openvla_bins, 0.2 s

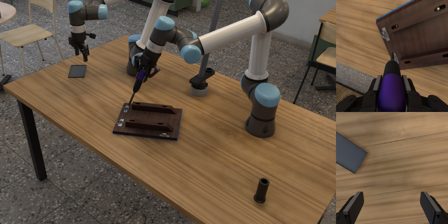R -471 -302 1948, -4 81 59, 64 47 -60, 85. L -122 -168 1670, -40 75 53, 81 56 -18, 31. Camera 1866, 4 -81 -59

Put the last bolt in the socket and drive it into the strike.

128 128 128 128 128 128 255 151 143 106 131 126 108 63
